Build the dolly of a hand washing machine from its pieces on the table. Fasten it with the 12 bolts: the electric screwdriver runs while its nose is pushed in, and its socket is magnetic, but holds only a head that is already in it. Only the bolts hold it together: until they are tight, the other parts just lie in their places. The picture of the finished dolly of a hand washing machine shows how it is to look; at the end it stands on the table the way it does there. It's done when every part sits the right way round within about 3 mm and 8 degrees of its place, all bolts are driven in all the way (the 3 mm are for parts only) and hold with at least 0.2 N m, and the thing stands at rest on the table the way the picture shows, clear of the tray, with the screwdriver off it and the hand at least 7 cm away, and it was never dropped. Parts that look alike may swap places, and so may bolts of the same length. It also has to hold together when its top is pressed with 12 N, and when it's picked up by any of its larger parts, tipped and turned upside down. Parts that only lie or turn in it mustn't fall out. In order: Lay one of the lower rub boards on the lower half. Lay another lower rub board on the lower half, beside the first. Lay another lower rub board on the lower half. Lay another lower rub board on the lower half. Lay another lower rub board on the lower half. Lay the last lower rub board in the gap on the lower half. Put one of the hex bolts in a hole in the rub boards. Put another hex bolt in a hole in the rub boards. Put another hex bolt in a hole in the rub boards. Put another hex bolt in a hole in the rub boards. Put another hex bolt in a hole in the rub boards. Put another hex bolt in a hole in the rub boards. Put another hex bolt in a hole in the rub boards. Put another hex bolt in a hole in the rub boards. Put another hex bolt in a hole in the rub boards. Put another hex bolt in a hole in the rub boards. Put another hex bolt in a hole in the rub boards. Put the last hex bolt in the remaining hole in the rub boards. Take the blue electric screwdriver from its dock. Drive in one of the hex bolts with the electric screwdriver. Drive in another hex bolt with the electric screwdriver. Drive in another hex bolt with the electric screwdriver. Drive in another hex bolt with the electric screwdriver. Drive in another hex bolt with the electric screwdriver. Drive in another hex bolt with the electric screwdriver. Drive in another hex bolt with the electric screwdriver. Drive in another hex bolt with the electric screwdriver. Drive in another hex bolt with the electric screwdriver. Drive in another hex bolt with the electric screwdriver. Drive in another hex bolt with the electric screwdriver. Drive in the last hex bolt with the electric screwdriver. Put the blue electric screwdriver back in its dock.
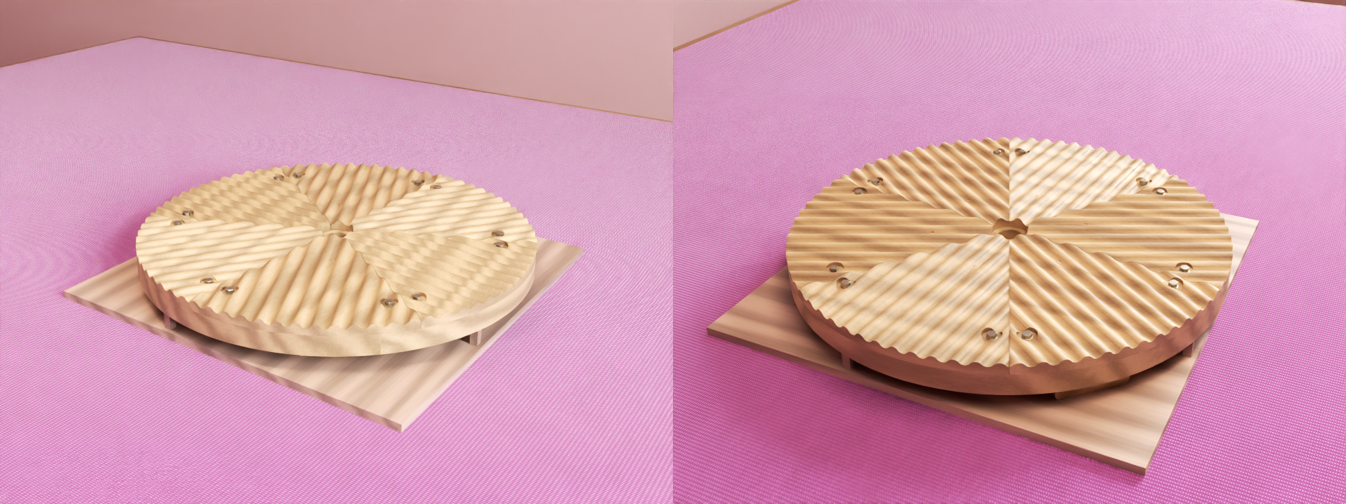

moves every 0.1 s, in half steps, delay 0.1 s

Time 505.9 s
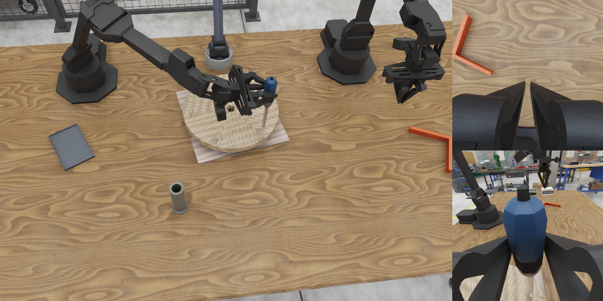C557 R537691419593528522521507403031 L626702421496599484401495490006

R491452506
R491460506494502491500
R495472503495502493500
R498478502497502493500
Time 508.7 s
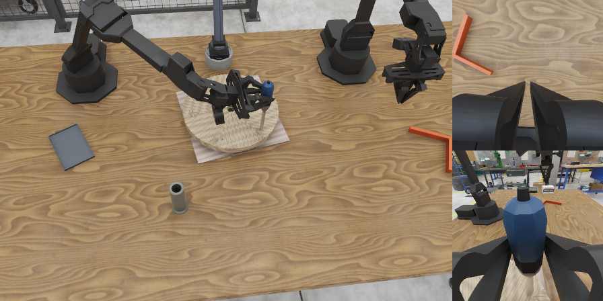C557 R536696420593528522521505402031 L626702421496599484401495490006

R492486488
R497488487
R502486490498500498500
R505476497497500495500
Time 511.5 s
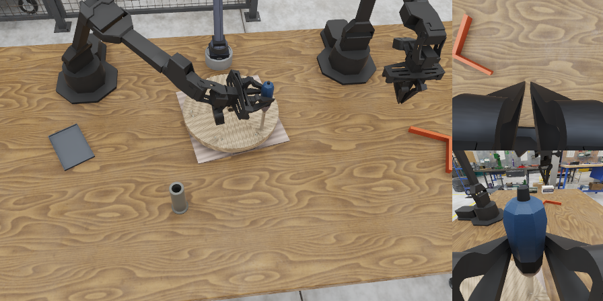C557 R536696419593528522521506402031 L626702421496599484401495490006

R496454507497500493500
R503468503499500496500
R508480500
R509482498
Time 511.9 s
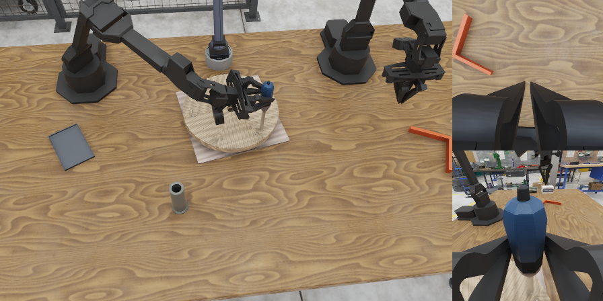C557 R536696419593528522521507402031 L626702421496599484401495490006

R509482496497498495500
hold
hold
hold
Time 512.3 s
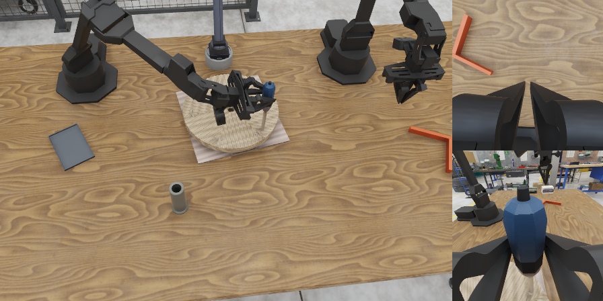C557 R536696419593528522521507402031 L626702421496599484401495490006

hold
hold
hold
R500476500497500495500
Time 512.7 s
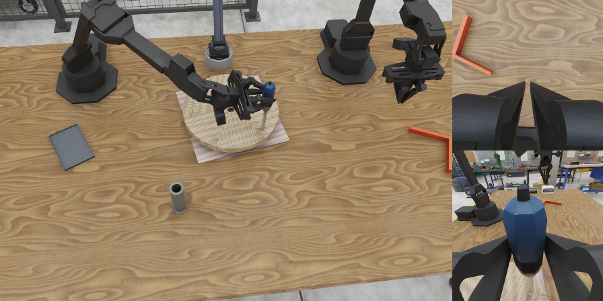C557 R536696419593528522521507402031 L626702421496599484401495490006

R493458503495500493500
R487448503
R483446503
R486454499
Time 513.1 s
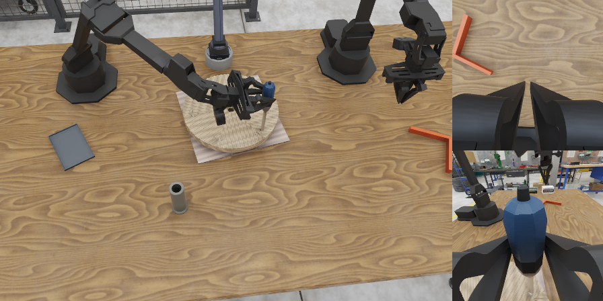C557 R536696419593528522521506402031 L626702421496599484401495490006

R493470494495500495500
R501474496
R500458502495500493500
R500446510496500491500
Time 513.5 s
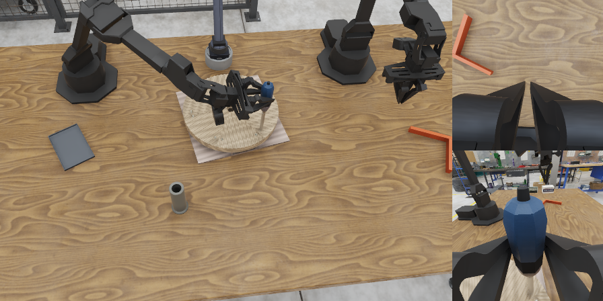C557 R535696419593528522521507403031 L626702421496599484401495490006

R501446515498500491500
R503452515
R505470505499500494500
R507482497499500496500
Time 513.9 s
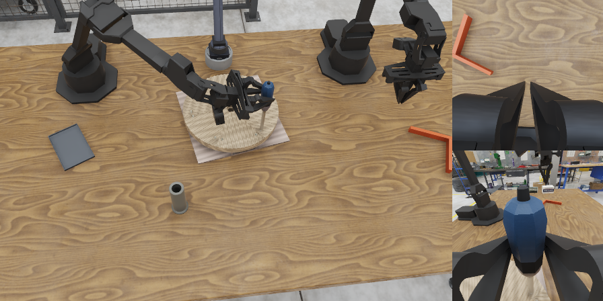C557 R536696419593528522521507402031 L626702421496599484401495490006

R505484495
R506484493497500495500
hold
hold
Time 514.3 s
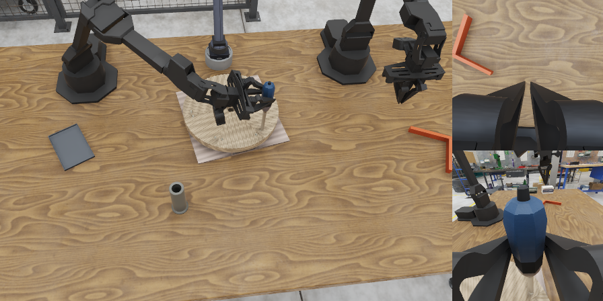C557 R536696419593528522521507402031 L626702421496599484401495490006

hold
hold
hold
hold
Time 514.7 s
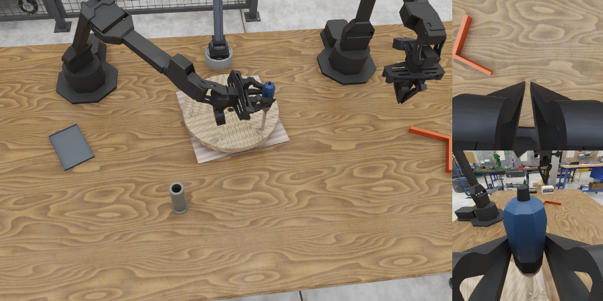C557 R536696419593528522521507402031 L626702421496599484401495490006

R501480496
R494466499495500495500
R489452502493500492500
R485450503
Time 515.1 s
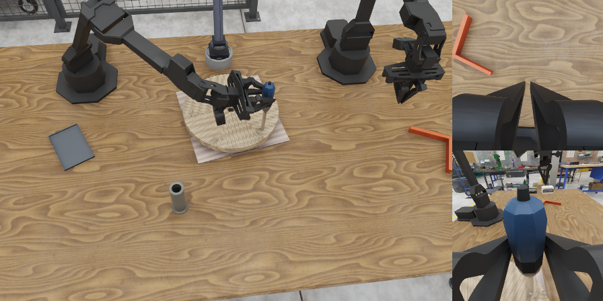C557 R536696419593528522521507402031 L626702421496599484401495490006

R485452501495500493500
R493466496495500495500
R499476494
R500464500
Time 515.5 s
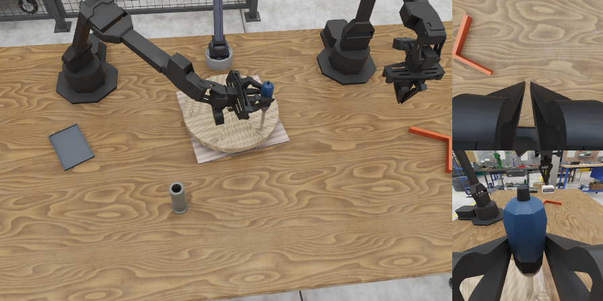C557 R535696419593528522521506402031 L626702421496599484401495490006

R499448506498500491500
R499446512
R501448515500500492500
R504464509499500494500
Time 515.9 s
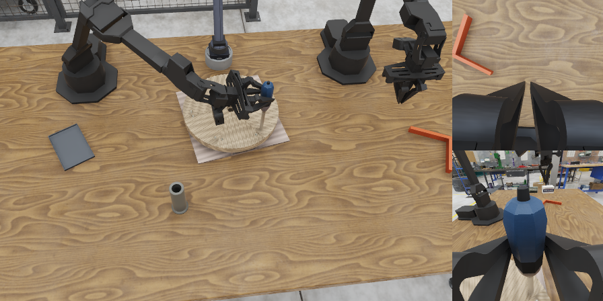C557 R535696419593528522521506403031 L626702421496599484401495490006

R506480499499500496500
R507482495
R508482491497500495500
hold
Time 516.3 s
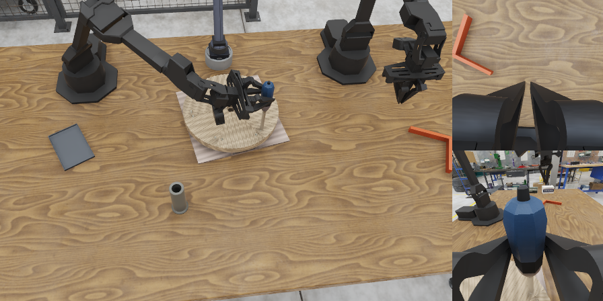C557 R536696419593528522521507402031 L626702421496599484401495490006

hold
hold
hold
hold
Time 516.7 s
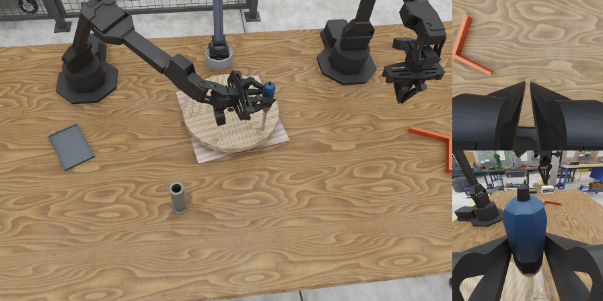C557 R536696419593528522521507402031 L626702421496599484401495490006

hold
hold
R501480496
R503476497
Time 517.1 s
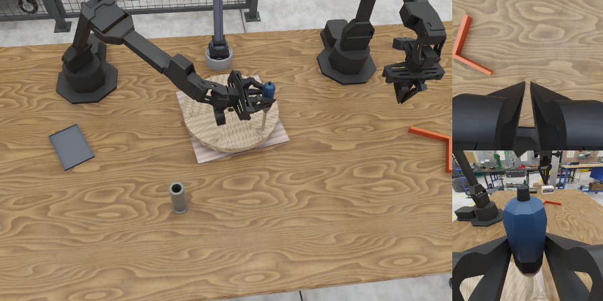C557 R536696419593528522521507402031 L626702421496599484401495490006

R502474498
R502472498
R502470500
R502462500497500493500
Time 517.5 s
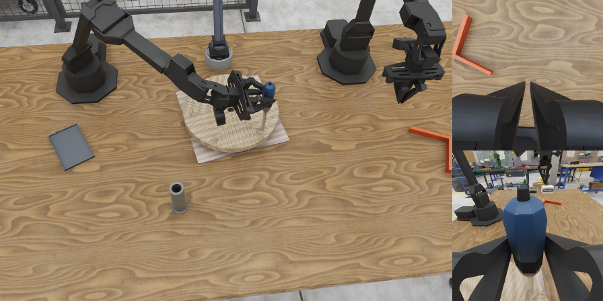C557 R536696419593528522521507402031 L626702421496599484401495490006

R499438504496500491500
R497414505494500489500
R497404505
R496398507493498486500
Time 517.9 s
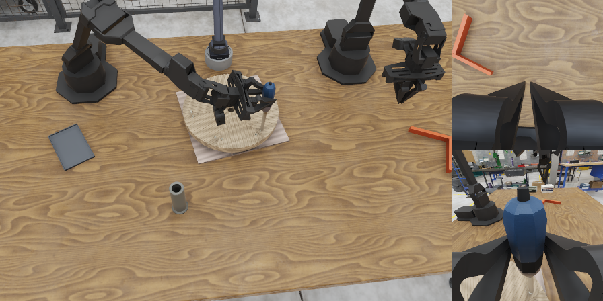C557 R536695418593529522521508402031 L626702421496599484401495490006

R496400507
R494406507
R494414507
hold
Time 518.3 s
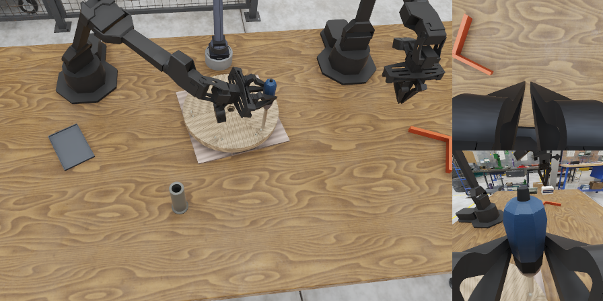C557 R536693419593529523521507403031 L626702421496599484401495490006

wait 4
R495418505
R495416505
R495412503493502486500
R497410503
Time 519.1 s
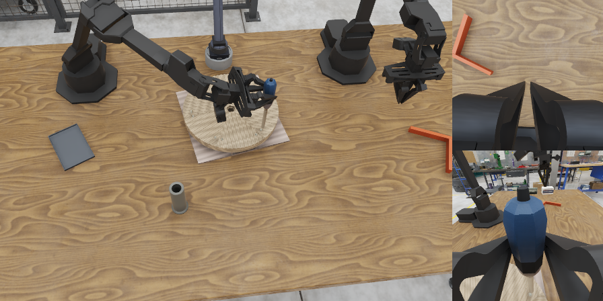C557 R536692419593529523521507403031 L626702421496599484401495490006

R497410503
R497412503
hold
hold
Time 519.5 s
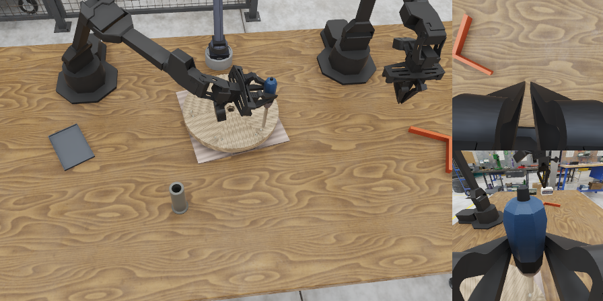C557 R537691419593529522521507402031 L626702421496599484401495490006

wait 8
R494426507
R492434507494500489500
R492442509
R489450512
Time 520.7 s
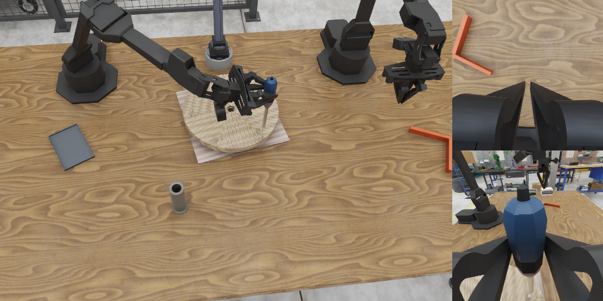C557 R537691418593528522521507402031 L626702421496599484401495490006

R487452512496502489500
R490452510
R494466507498502491500
R499482504499502494500
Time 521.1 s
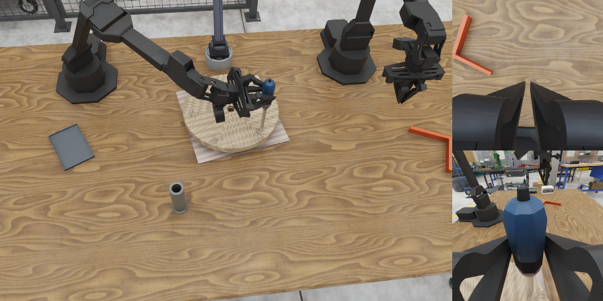C557 R536694419593529522521507402031 L626702421496599484401495490006

R502484502
R502482502
R502484502
R502486502501500496500
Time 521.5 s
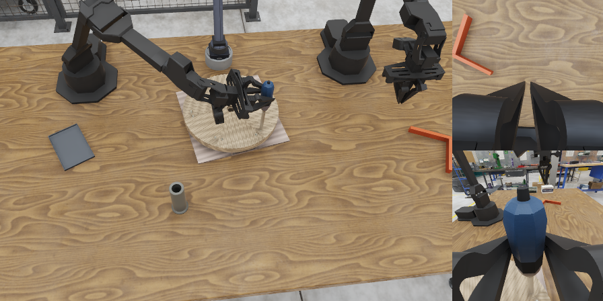C557 R535696419593528522520507402031 L626702421496599484401495490006

R502488500
R502490500498500498500
R502492500
R503494503
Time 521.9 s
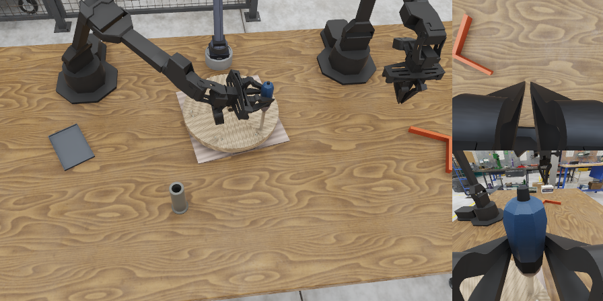C557 R535696419594528521520507402031 L626702421496599484401495490006

R502496502
hold
hold
hold
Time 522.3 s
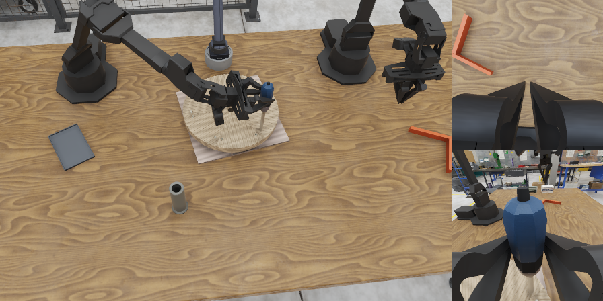C557 R535697419593528522520507402031 L626702421496599484401495490006

hold
hold
hold
hold
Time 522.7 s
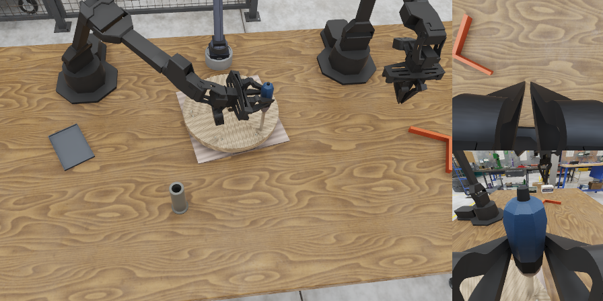C557 R535697419594528522520507402031 L626702421496599484401495490006

R502490502
R504486501
hold
R502492500
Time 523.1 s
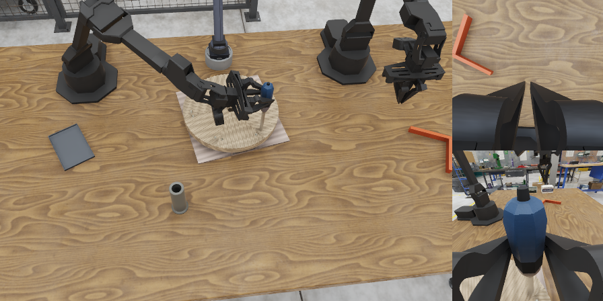C557 R535697419594528521520507402031 L626702421496599484401495490006

R502502500498498500500
R500514500498498502500
R500524500497498503500
R498528500497498505500
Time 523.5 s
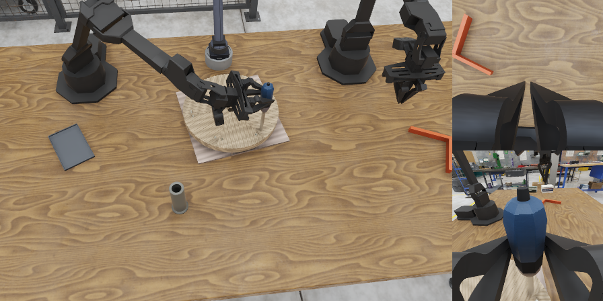C557 R536697419593528522521507402031 L626702421496599484401495490006

R498530500
R498530500
hold
R498530498
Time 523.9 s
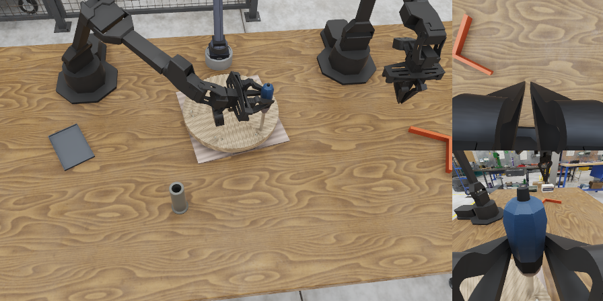C557 R536698419593529522521507402031 L626702421496599484401495490006

hold
hold
R498530500
hold
